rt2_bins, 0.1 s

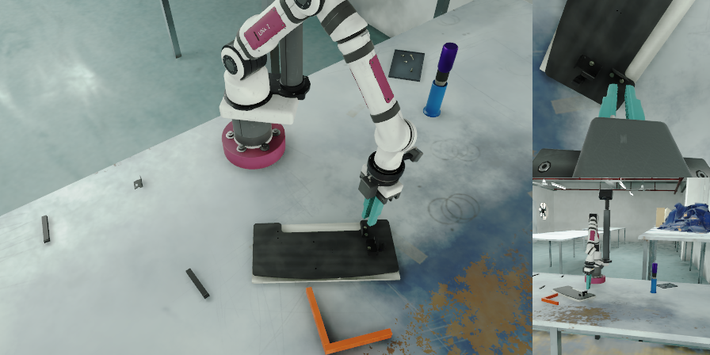R 228 317 61, 3 -7 -100, -77 -64 2, 10. Camera 812 264 857, -63 -18 -76, -21 97 -6

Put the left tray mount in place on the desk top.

0 137 119 128 125 129 115 181
